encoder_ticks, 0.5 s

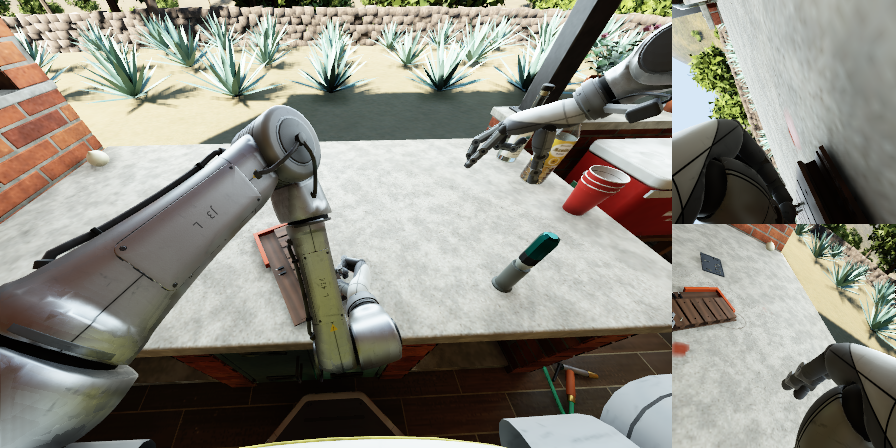R joints 123 101 -113 118 123 -51 -20, 539 -379 282, 0 0 -100, 64 77 0, 104, tips 9 -10 133, 26 112 135, 7 112 136, -11 43 71. L joints 104 -1 -125 129 46 -115 97, 455 -9 41, 60 71 -38, -75 66 5, 0, tips 19 -45 122, 20 -56 124, 7 -47 75, -11 -44 67. Torso joints 610. Base. Camera 135 -7 549, 69 -3 -72, -4 -100 0
3449,3195,757,3394,3449,1464,1825,104,9,-10,133,26,112,135,7,112,136,-11,43,71,3232,2031,620,3517,2574,745,3154,0,19,-45,122,20,-56,124,7,-47,75,-11,-44,67,610,0,0,2048

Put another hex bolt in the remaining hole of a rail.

3448,3195,757,3394,3448,1465,1826,103,9,-10,134,26,112,135,7,112,136,-11,43,70,3229,2029,616,3514,2571,745,3156,0,19,-46,121,20,-54,123,6,-47,75,-11,-44,67,609,0,0,2048
